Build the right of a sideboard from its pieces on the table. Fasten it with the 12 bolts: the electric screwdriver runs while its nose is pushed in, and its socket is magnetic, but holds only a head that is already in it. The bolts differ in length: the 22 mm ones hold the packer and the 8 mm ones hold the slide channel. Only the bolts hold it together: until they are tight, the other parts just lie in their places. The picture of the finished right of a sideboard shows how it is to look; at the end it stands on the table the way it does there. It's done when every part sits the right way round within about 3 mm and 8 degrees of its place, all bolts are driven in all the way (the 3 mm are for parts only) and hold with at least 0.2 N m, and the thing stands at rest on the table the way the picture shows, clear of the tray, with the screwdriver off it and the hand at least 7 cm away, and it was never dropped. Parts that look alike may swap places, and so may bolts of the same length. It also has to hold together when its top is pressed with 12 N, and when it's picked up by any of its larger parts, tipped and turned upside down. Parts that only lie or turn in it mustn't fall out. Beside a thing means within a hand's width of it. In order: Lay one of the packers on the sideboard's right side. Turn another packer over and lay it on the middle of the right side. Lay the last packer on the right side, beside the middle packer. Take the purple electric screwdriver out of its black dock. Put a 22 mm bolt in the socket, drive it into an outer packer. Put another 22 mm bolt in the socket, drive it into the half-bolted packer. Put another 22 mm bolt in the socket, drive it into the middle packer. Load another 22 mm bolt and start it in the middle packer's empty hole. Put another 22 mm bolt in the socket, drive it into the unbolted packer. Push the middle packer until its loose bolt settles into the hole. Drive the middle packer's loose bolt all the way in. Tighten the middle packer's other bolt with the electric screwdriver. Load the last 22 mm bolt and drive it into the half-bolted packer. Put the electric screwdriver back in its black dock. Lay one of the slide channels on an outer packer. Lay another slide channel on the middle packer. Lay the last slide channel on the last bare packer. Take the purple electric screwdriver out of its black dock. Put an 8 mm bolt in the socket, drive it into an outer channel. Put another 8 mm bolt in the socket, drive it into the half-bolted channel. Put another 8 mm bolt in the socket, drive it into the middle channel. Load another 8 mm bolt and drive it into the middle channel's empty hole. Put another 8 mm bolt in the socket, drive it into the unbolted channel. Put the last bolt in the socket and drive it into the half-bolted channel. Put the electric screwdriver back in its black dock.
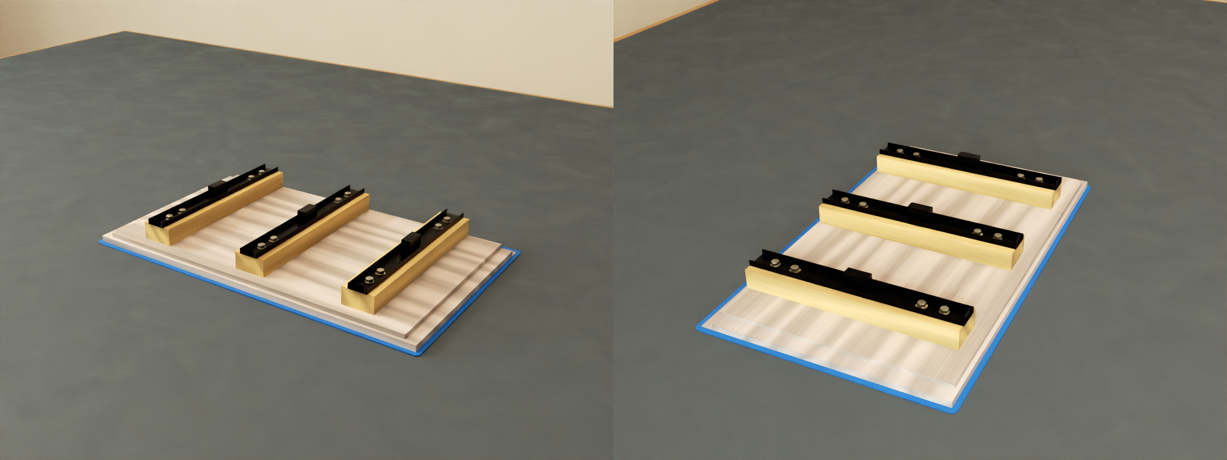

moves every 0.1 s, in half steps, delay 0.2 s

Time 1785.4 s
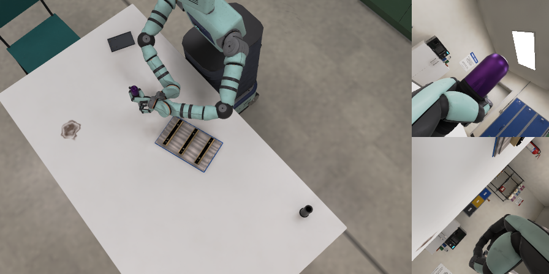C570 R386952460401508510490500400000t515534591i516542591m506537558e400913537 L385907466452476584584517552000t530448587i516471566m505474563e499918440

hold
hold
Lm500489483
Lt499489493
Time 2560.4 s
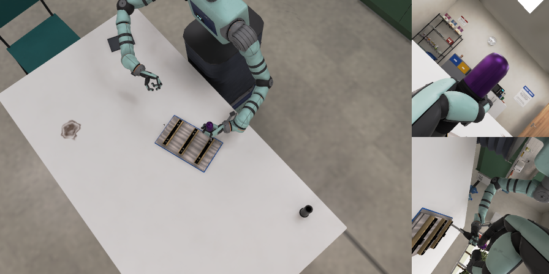C570 R410933473519532407598500521002t515528591i515551592m505536562e373896576 L470932421409490539539509592000t530447587i516472565m505474563e553949492

hold
Lm500487483
Li501491476
hold
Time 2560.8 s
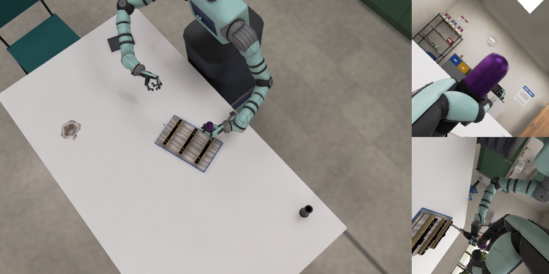C570 R410933473519532407598500521002t515528591i515551592m505536562e373896576 L470932421409490539539509592000t530447587i516472565m505474563e553949492

hold
hold
Lm499487484
hold
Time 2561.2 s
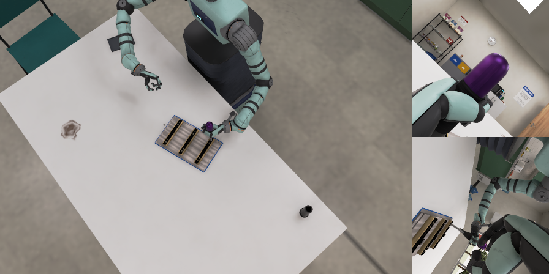C570 R410933473519532407598500521002t515528591i515551592m505536562e373896576 L470932421409490539539509592000t530447587i516472565m505474563e553949492

hold
hold
hold
hold
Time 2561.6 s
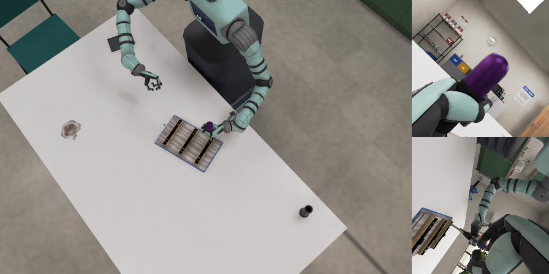C570 R410933473519532407598500521002t515528591i515551592m505536562e373896576 L470932421409490539539508592000t530447587i516472565m504474563e553949492

hold
Lm500487483
hold
hold
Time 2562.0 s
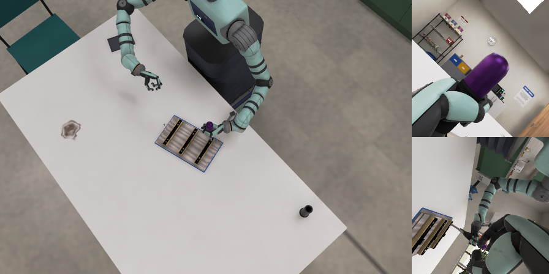C570 R410933473519532407598500521002t515528591i515551592m505536562e373896576 L470932421409490539539508592000t530447587i516472565m504474563e553949492

Lm501487484
hold
hold
hold
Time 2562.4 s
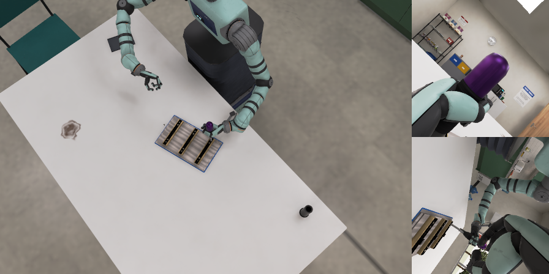C570 R410933473519532407598500521002t515528591i515551592m505536562e373896576 L470932421409490539539508592000t530447587i516472565m505474563e553949492

hold
hold
hold
hold
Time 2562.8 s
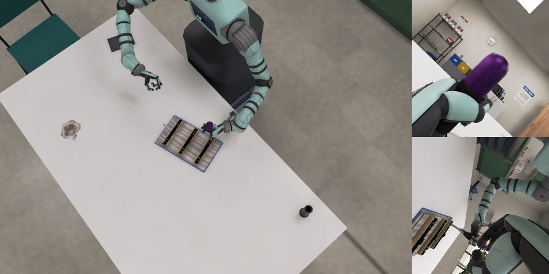C570 R410933473519532407598500521002t515528591i515551592m505536562e373896576 L470932421409490539539509592000t530447587i516472565m505474563e553949492

hold
hold
Lm500487483
hold
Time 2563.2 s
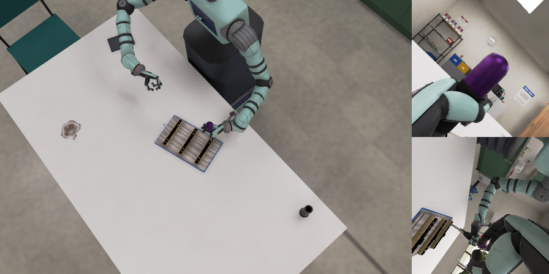C570 R410933473519532407598500521002t515528591i515551592m505536562e373896576 L470932421409490539539509592000t530447587i516472565m505474563e553949492

hold
hold
Lm499487484
hold
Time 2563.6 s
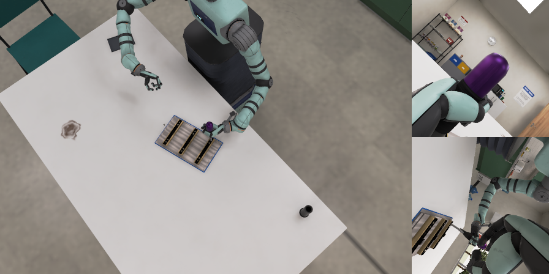C570 R410933473519532407598500521002t515528591i515551592m505536562e373896576 L470932421409490539539509592000t530447587i516472565m505474563e553949492

hold
Li502491476
hold
hold
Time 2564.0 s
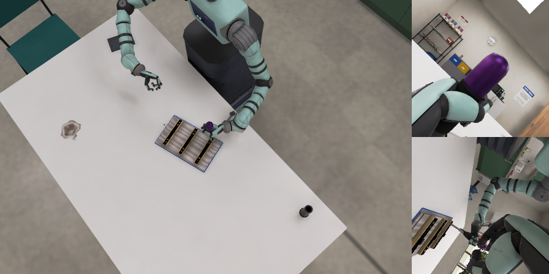C570 R410933473519532407598500521002t515528591i515551592m505536562e373896576 L470932421409490539539508592000t530447587i516472565m504474563e553949492

hold
Li501491476m500487484
hold
hold
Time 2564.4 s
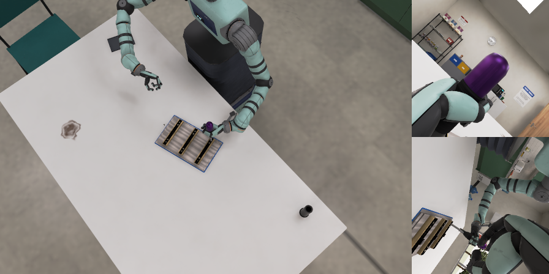C570 R410933473519532407598500521002t515528591i515551592m505536562e373896576 L470932421409490539539509592000t530447587i517472565m504474563e553949492

Lm501487484
hold
hold
hold
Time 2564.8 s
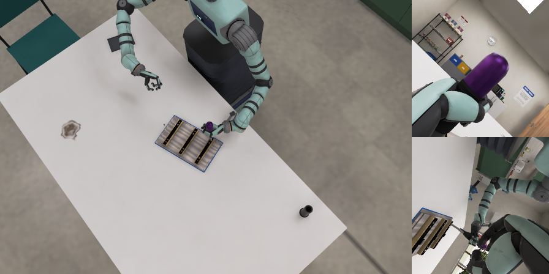C570 R410933473519532407598500521002t515528591i515551592m505536562e373896576 L470932421409490539539509592000t530447587i516472565m505474563e553949492

hold
hold
Li500491476
hold
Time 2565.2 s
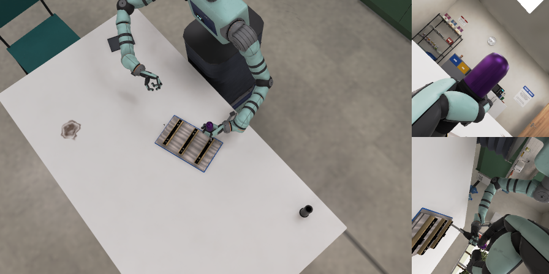C570 R410933473519532407598500521002t515528591i515551592m505536562e373896576 L470932421409490539539509592000t530447587i516472565m505474563e553949492

Lm500487483
hold
hold
hold
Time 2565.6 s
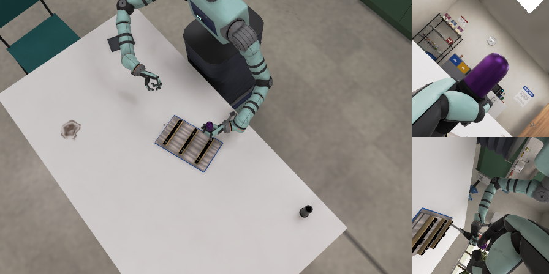C570 R410933473519532407598500521002t515528591i515551592m505536562e373896576 L470932421409490539539509592000t530447587i516472565m505474563e553949492

Lm499487484
hold
Li501491476
hold
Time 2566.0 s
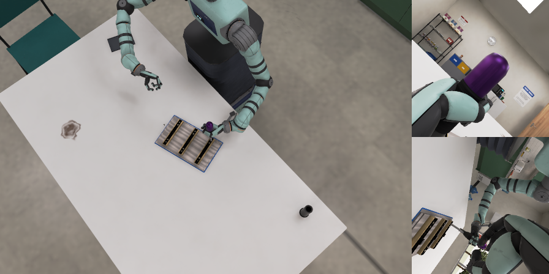C570 R410933473519532407598500521002t515528591i515551592m505536562e373896576 L470932421409490539539509592000t530447587i516472565m504474563e553949492

hold
hold
hold
Lm500487484
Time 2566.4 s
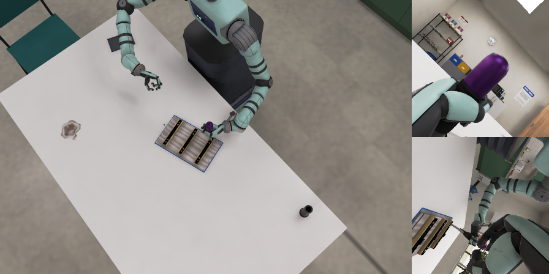C570 R410933473519532407598500521002t515528591i515551592m505536562e373896576 L470932421409490539539508592000t530447587i516472565m504474563e553949492

hold
hold
Lm501487484
hold
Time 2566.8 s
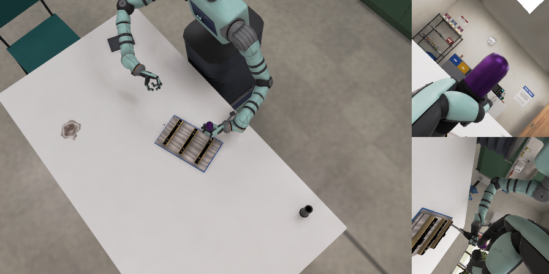C570 R410933473519532407598500521002t515528591i515551592m505536562e373896576 L470932421409490539539508592000t530447587i516472565m504474563e553949492

hold
hold
hold
hold
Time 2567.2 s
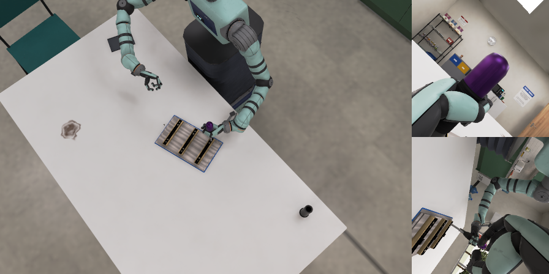C570 R410933473519532407598500521002t515528591i515551592m505536562e373896576 L470932421409490539539509592000t530447587i516472565m505474563e553949492

hold
hold
hold
hold
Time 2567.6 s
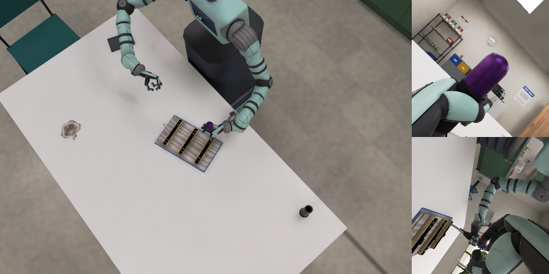C570 R410933473519532407598500521002t515528591i515551592m505536562e373896576 L470932421409490539539509592000t530447587i516472565m505474563e553949492

Lm500487484
hold
hold
hold
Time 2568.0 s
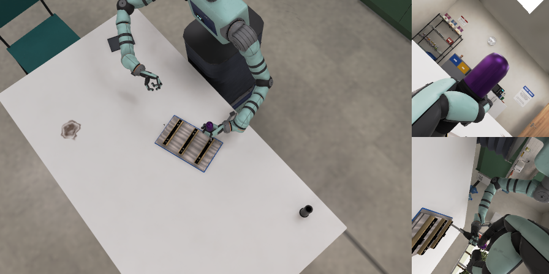C570 R410933473519532407598500521002t515528591i515551592m505536562e373896576 L470932421409490539539509592000t530447587i516472565m505474563e553949492

hold
Lm499487483
hold
hold
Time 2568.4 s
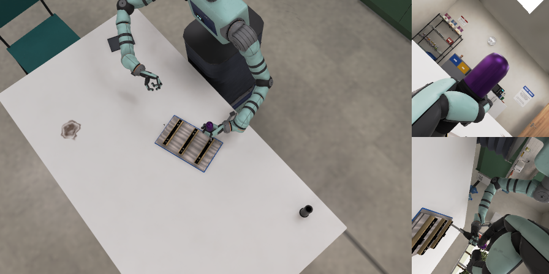C570 R410933473519532407598500521002t515528591i515551592m505536562e373896576 L470932421409490539539509592000t530447587i516472565m505474563e553949492

hold
hold
hold
hold
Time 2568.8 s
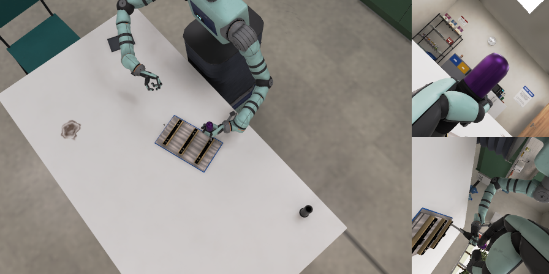C570 R410933473519532407598500521002t515528591i515551592m505536562e373896576 L470932421409490539539508592000t530447587i516472565m504474563e553949492

Lm500487484
hold
hold
hold
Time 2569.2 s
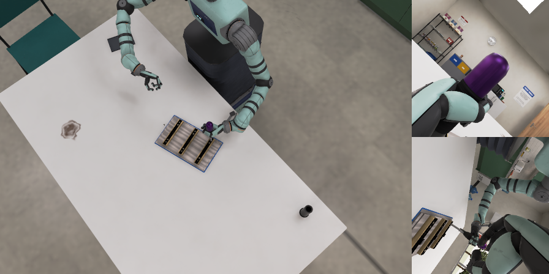C570 R410933473519532407598500521002t515528591i515551592m505536562e373896576 L470932421409490539539508592000t530447587i516472565m504474563e553949492

Lm501487484
hold
hold
Li502491476
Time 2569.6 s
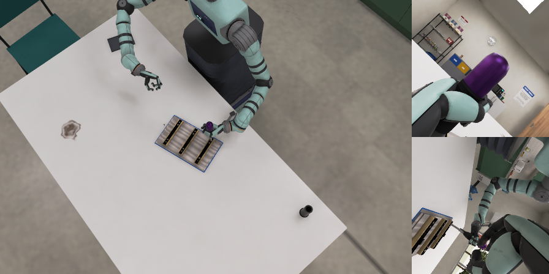C570 R410933473519532407598500521002t515528591i515551592m505536562e373896576 L470932421409490539539509592000t530447587i516472565m505474563e553949492

hold
hold
hold
Li501491476
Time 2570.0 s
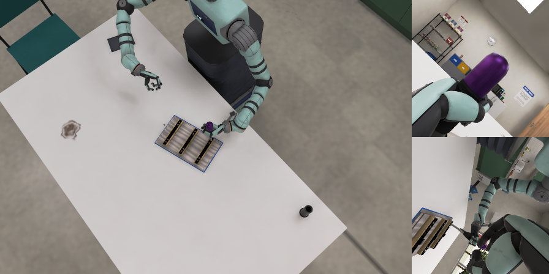C570 R410933472519532407598500521002t515528591i515551592m505536562e373896576 L470932421409490539539509592000t531447587i517472565m505474563e553949492

hold
Lm499487484
hold
hold
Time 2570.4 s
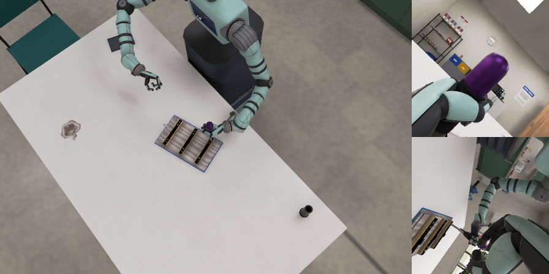C570 R410933473519532407598500521002t515528591i515551592m505536562e373896576 L470932421409490539539509592000t531447587i517472565m505474563e553949492

hold
Li500491476
hold
hold
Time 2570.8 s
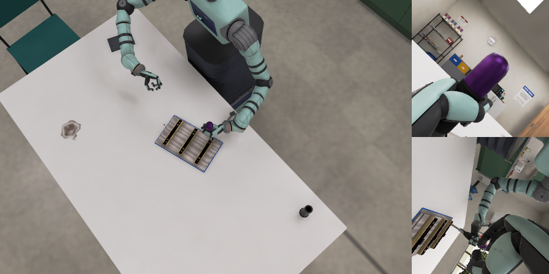C570 R410933473519532407598500521002t515528591i515551592m505536562e373896576 L470932421409490539539509592000t531447587i516472565m504474563e553949492

hold
hold
hold
Lm501487484
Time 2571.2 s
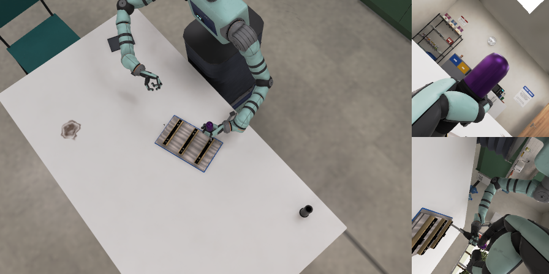C570 R410933473519532407598500521002t515528591i515551592m505536562e373896576 L470932421409490539539508592000t530447587i516472565m504474563e553949492

Li501491476
hold
hold
hold
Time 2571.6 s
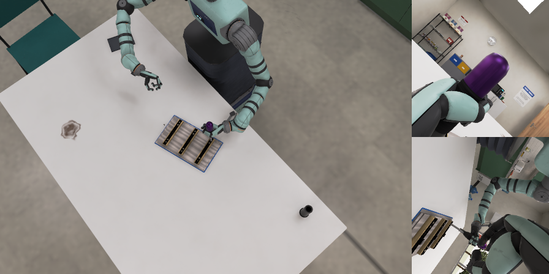C570 R410933473519532407598500521002t515528591i515551592m505536562e373896576 L470932421409490539539508592000t530447587i516472565m505474563e553949492

hold
hold
hold
Lm500487484
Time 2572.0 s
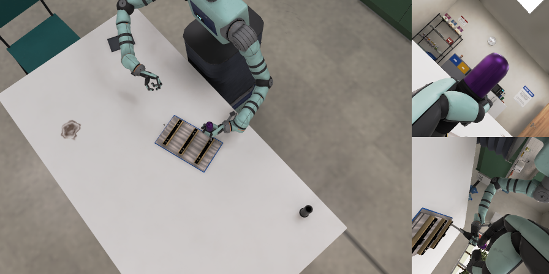C570 R410933473519532407598500521002t515528591i515551592m505536562e373896576 L470932421409490539539509592000t530447587i516472565m505474563e553949492

hold
hold
hold
Lm499487484
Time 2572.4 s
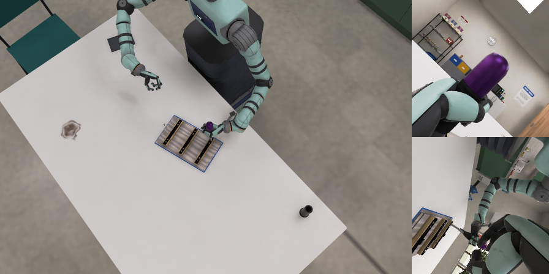C570 R410933473519532407598500521002t515528591i515551592m505536562e373896576 L470932421409490539539509592000t530447587i516472565m505474563e553949492

hold
hold
hold
hold
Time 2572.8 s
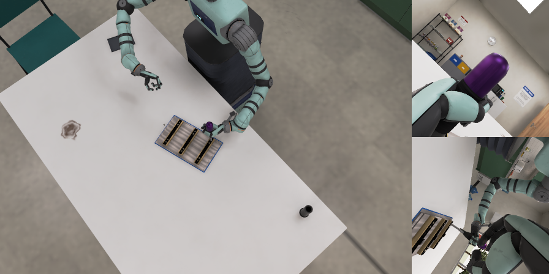C570 R410933473519532407598500521002t515528591i515551592m505536562e373896576 L470932421409490539539509592000t530447587i516472565m504474563e553949492

hold
Lm500487484
hold
hold
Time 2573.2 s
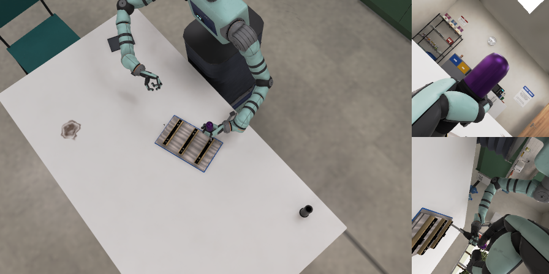C570 R410933473519532407598500521002t515528591i515551592m505536562e373896576 L470932421409490539539508592000t530447587i516472565m504474563e553949492

L500502500
L500500500503500501500m501487484
L501498502
L501496502
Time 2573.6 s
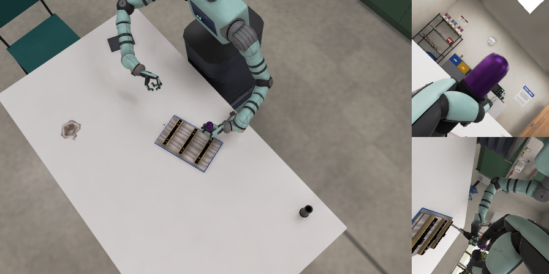C570 R410933472519532407598500521002t515528591i515551592m505536562e373896576 L470931421409490539539508592000t530447587i516472565m504474563e553949491

L501494502
L501490502
L501486502
L501468502
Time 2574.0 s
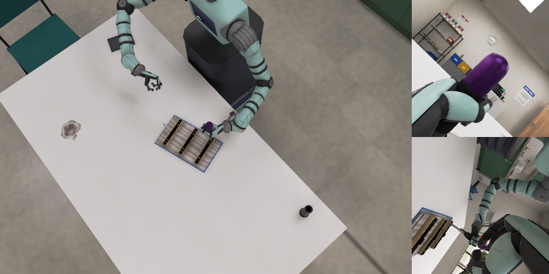C570 R410933472519532407598500521002t515528591i515551592m505536562e373896576 L470931421409490539539508592000t530447587i516472565m505474563e554949491

L502450503
R501496506498500501500 L503456505
L502468503m500487484
hold
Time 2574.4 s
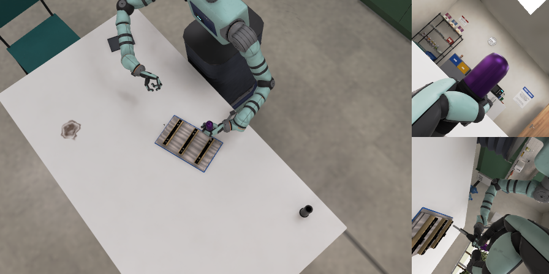C570 R410933472519532407598500521002t515528591i515551592m505536562e373896577 L470924420409489539539507592000t530447587i516472565m505474563e556946489

L499492503i502491476
hold
L500496504497500499500
hold
